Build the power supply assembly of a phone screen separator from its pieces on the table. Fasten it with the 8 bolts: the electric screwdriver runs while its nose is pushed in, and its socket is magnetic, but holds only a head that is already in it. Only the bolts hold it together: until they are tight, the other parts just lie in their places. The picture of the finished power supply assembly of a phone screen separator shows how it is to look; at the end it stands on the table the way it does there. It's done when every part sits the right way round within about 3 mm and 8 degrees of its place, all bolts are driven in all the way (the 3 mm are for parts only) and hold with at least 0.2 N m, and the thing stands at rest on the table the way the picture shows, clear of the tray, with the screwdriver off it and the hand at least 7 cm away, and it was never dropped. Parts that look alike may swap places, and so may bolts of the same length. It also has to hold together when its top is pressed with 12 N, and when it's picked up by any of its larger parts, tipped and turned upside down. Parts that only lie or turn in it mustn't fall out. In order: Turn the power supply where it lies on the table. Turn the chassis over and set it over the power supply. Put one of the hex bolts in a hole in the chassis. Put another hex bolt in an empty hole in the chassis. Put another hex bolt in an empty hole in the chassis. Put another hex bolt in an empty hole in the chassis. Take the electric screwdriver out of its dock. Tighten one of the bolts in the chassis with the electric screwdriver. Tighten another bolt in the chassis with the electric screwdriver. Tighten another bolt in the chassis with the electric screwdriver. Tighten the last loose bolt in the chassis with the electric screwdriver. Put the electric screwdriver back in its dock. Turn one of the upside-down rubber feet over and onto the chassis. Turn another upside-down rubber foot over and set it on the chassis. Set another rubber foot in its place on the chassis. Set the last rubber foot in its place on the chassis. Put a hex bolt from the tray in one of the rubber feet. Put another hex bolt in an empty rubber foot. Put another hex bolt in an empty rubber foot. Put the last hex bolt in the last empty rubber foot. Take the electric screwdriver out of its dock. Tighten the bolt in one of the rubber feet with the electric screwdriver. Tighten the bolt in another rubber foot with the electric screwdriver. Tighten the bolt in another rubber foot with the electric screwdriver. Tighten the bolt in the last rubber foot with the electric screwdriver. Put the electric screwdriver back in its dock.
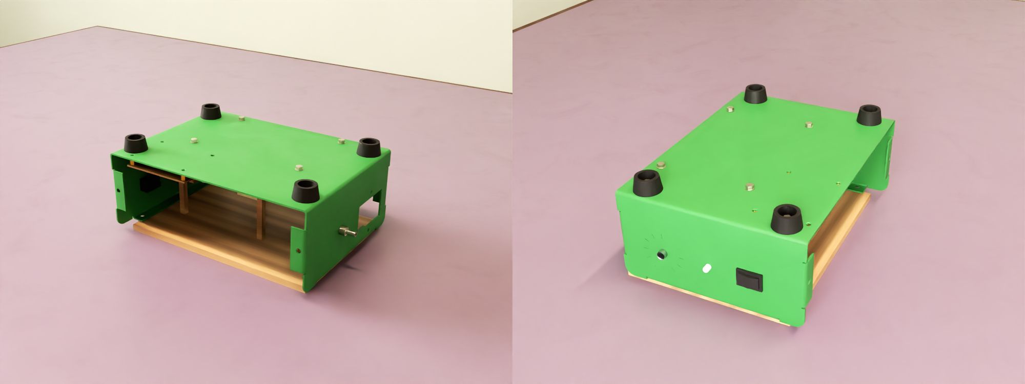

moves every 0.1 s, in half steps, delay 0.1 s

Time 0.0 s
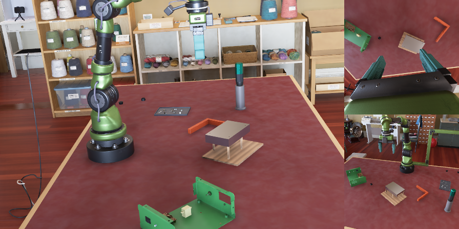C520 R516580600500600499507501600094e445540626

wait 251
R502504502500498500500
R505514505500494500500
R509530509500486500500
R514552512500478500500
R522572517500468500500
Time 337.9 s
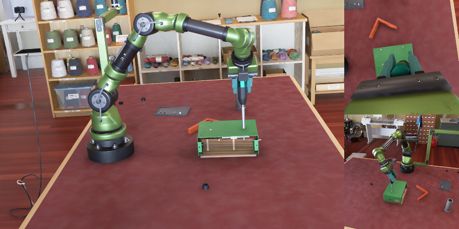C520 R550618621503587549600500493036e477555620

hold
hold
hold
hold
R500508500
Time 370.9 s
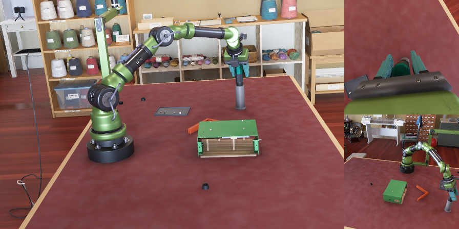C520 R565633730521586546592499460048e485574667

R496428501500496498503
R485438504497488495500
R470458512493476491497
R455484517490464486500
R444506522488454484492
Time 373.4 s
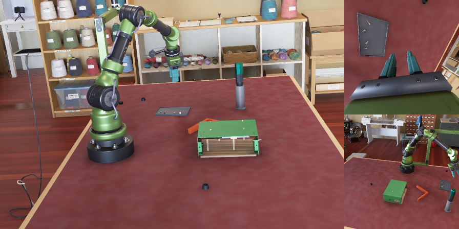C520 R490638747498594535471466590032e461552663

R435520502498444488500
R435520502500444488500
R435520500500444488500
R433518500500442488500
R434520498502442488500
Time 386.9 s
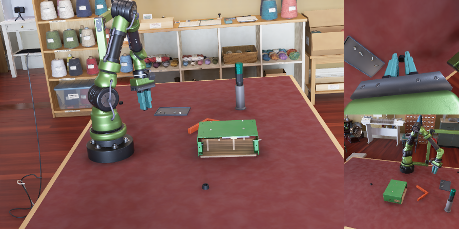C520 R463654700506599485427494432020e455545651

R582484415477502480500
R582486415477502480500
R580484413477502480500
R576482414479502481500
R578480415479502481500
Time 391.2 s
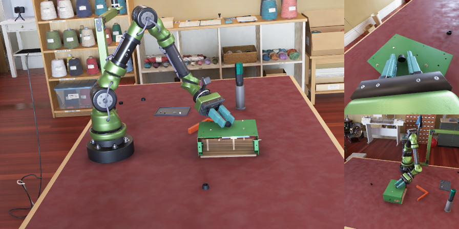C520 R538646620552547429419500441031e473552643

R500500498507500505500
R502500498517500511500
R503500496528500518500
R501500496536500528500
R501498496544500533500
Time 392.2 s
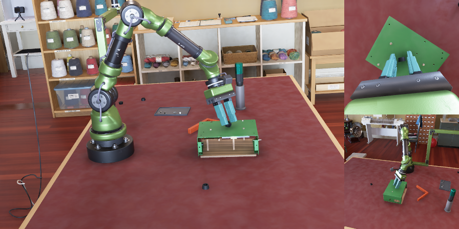C520 R539646619521593470419500441031e464546626

R500506502551498534500
R500506502548498532500
R500506502542500531500
R500504500533500523500
R500504500522500515500
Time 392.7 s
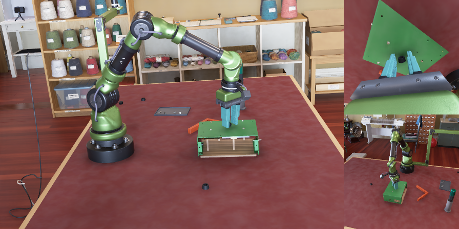C520 R539647619492599512419500441031e473554611

R500502500513500508500
hold
hold
hold
hold
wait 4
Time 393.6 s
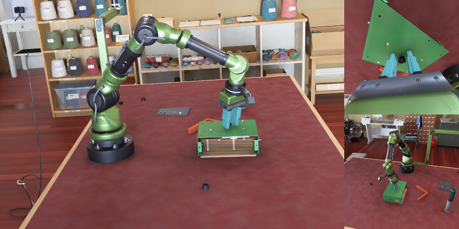C520 R539648619487597519419501441031e476558607

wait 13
R500502500
hold
R500504500
R500506500
hold
R500504500
hold
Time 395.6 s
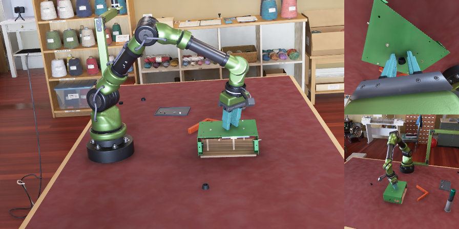C520 R539649619487597519419501441031e477559607

hold
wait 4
R500500502500500500469
hold
hold
hold
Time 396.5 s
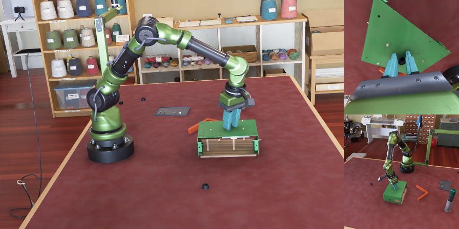C520 R539649619487597519419501441020e477559607

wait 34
R500498498
R500492498
R500486500496500499500
R503480505488500496500
R508478511479500491500
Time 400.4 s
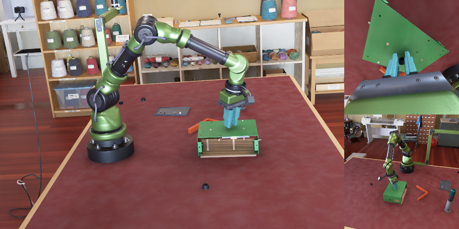C520 R539647619487598518419500441020e476558607

R514478516468502485500
R515480519459504480500
R511482518451504476500
R505484517449506474500
R500486514449506474500
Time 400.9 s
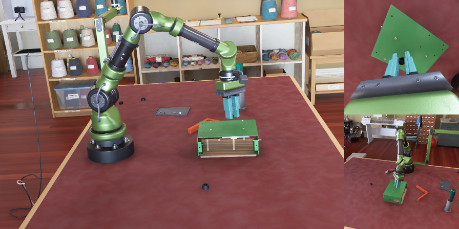C520 R542642623504598483417494444020e472551620

R494486511451504474500
R489486508451504474500
R481486507452504472500
R472486510450504470500e494498542
R466488513450504470500
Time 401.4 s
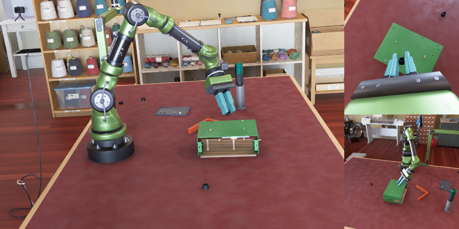C520 R539638626526578442413492451020e466547634

R459490514450504470500
R451494517450502470500
R444500520448500468500
R440508521450500468500
R442516520458500471500
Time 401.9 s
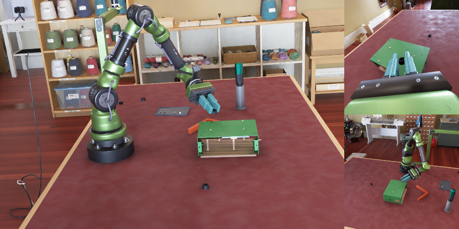C520 R526637631541534416411496455020e469551649

R451522517465500478500
R466528511476502486500
R479530505487502492500
R492524501
R498516500
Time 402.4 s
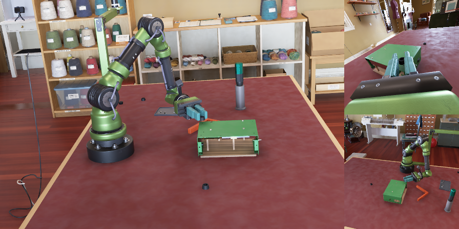C520 R516644634544507411410500456020e476564666

hold
hold
hold
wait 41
R500502500
R500504500
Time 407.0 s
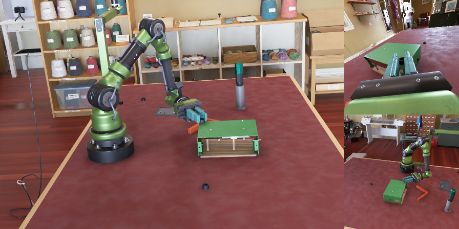C520 R516645634544508410410499456020e477566667

R500504500
R500504500
R502504498
R502504498
R500504500
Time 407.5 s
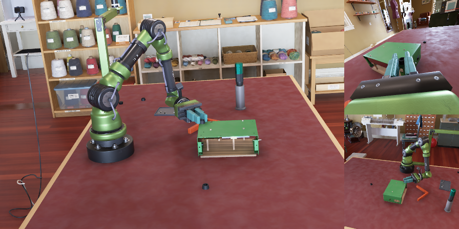C520 R516646634544508410410499456020e478567668

hold
hold
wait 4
R500502500500500500514
R500502500500500500508
hold
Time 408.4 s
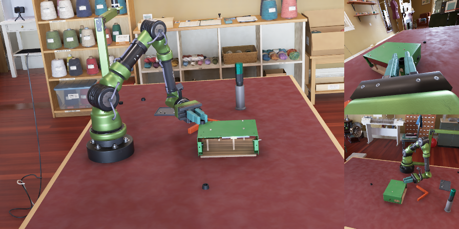C520 R516646634544507410410500456020e478567668

hold
hold
hold
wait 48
R500496500
R500490500
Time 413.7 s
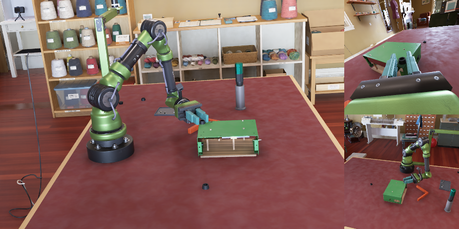C520 R516647634544507410410500456028e479568668

R499480506
R498470516502498500500
R497466534508494503500
R496470554513492508504
R496486578519488511500
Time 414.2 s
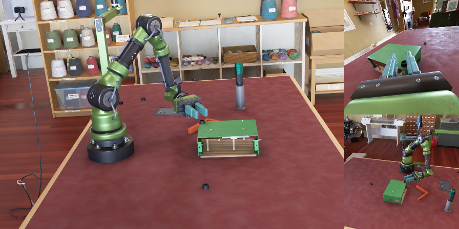C520 R516641637546510412411500454028e474562666

R495504596523484512500e479482495
R490516608526482514500
R483522609528482516500
R479524610528482516500
R475526610528484518500
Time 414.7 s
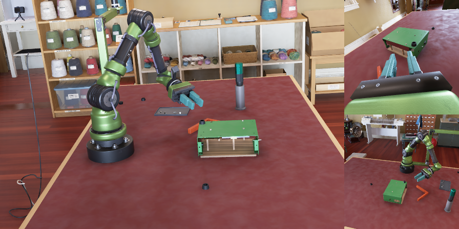C520 R513642663555534423419500442032e467557666

R467528608528486518500
R460528603528488518503
R453526598527488520500e505508509
R447524595527488520500
R443524593527490520500
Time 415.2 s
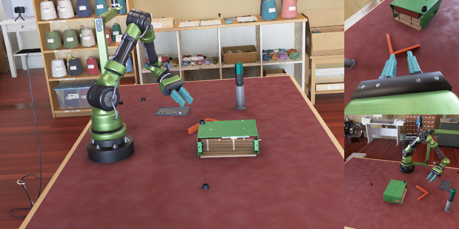C520 R503648691555560442426503432032e466559669

R441524592525492520496
R435522591525492522500
R432520591525492522500
R430518590525492524506
R428516590527494524500e509522518
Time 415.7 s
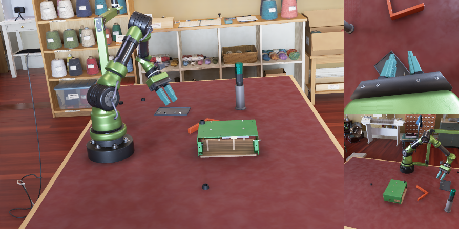C520 R486654715545581463431505427031e467562674

R424514588527496524500
R423514583525496524500
R419512581524496526500
R417510580526496528500
R415508580526498528500e511532522
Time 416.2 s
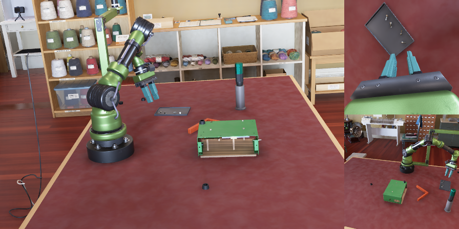C520 R465658738526595484433506426031e468568679

R413506580524498528500
R411504578526500530500
R411500578525500532500
R413500578525502534500
R418502572523502532500
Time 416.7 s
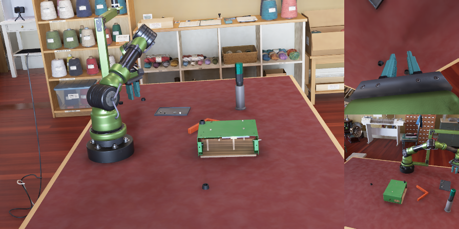C520 R442659759499600507433505426031e469577686

R434506559520502527500
R453510541515502521500
R476514523508502511500
R489512508503500505500
R497508504e506512503
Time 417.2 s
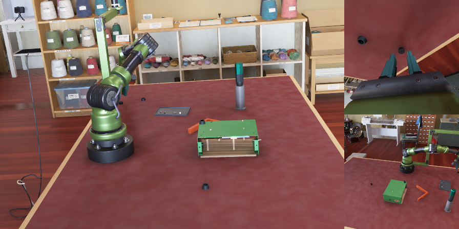C520 R427660772479595521431501428031e469586691

hold
hold
hold
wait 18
R500502500
R502506500
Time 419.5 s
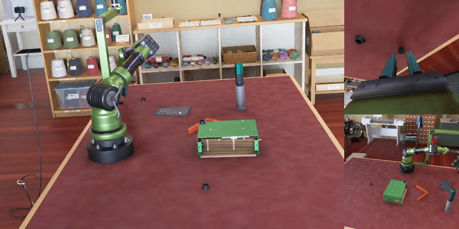C520 R426662773478595522431500428031e469587691

R502512498
R500518498
R500522498
R500524498
R500520498
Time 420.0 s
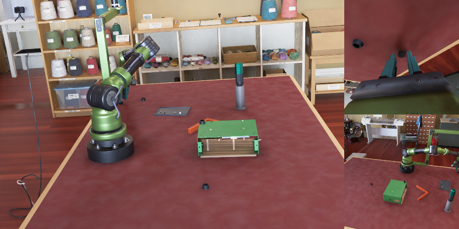C520 R426666773478595522431500428031e470589692

R498516498
R498510500
R498506500
R500504500
R500502500
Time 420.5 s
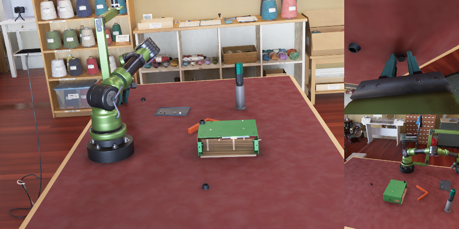C520 R426669772478595522431500428031e470590693

hold
hold
hold
hold
hold
R500500500500500500469
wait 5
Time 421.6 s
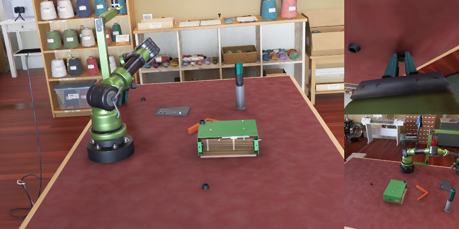C520 R426669772478595522431501428020e470590693

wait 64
R500496500
R500488502
R504476499
R509466491498500498500
R523462471495500495500
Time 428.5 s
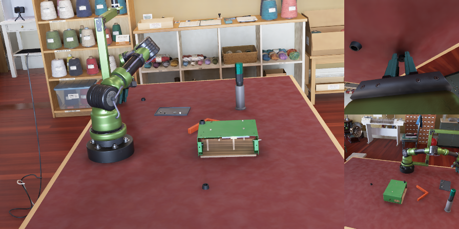C520 R427667772478595522431500428020e470589692

R534464449491500491500
R549474429486500486500
R561484416482500483500e521456453
R568488409482500483500
R569486405482500483500
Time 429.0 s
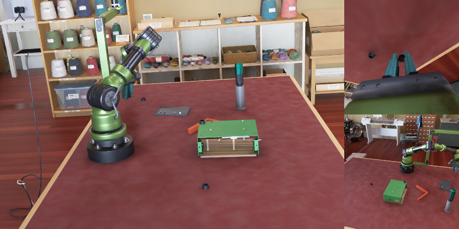C520 R435659760486598515431501428020e474578683

R571488404480500483500
R571490406480500483500
R571492406481500481500
R569490405481500481500e498462449
R569490407482500483500
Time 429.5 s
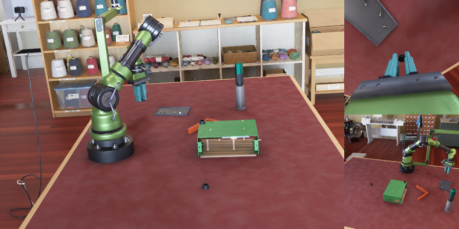C520 R456656733503600498431501428020e476565668

R571490408482500483500
R569488405481500481500
R565484407481500481500
R567482407481500481500
R569484405480500483500e479472454
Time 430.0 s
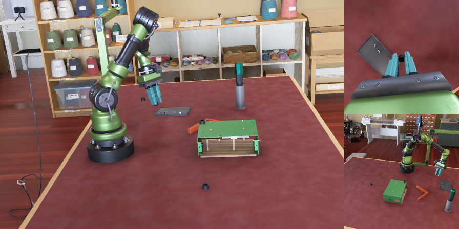C520 R474653709520596482431501428020e473555654

R569486405482500483500
R569488405483500481500
R567486407483500481500
R563486408482500483500
R563486406482500483500
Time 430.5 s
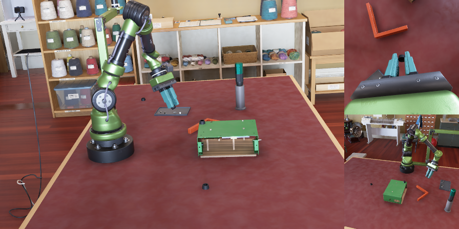C520 R492649684535588468431501427020e466548643

R567486407481500481500
R569486407483500481500
R569484407483500481500
R566482409483500481500
R565482409483500481500e503500480
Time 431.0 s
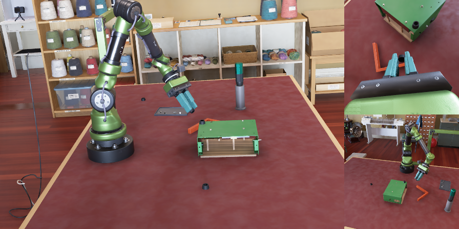C520 R510645659548575454431500428020e460545637

R565482409483500481500
R566482409483500481500
R564482413482500483500
R561482416482500483500
R554492427484500483500
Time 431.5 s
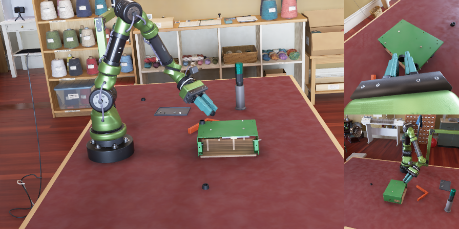C520 R527640634559558444431500428020e461545633

R545508442488500486500
R530520462493500491500
R515528482
R505526495
R502522498
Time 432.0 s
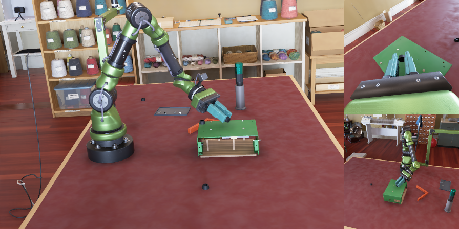C520 R537643621564547439431500428020e470549630

R500516500
R500510500
hold
hold
hold
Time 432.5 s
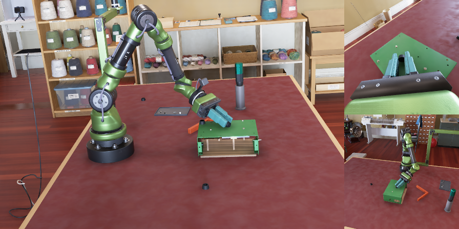C520 R538646621564547439431500428020e473551631

hold
hold
hold
hold
R500502500500500500514
R500502500500500500511
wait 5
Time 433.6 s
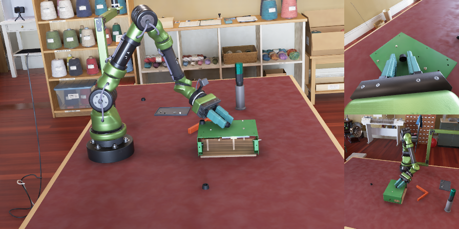C520 R538647621564547439431500428031e474552631

hold
hold
hold
hold
hold
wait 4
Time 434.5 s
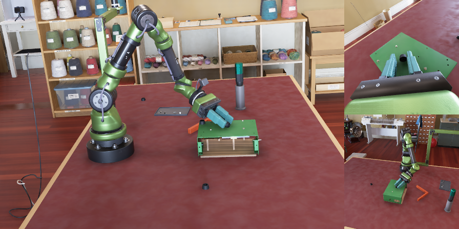C520 R538647621564547439431500428031e474551631

R500500500500500502500
R500500500505500505500
R500498500512500512500
R502498498521500523500
R503498496530500531500
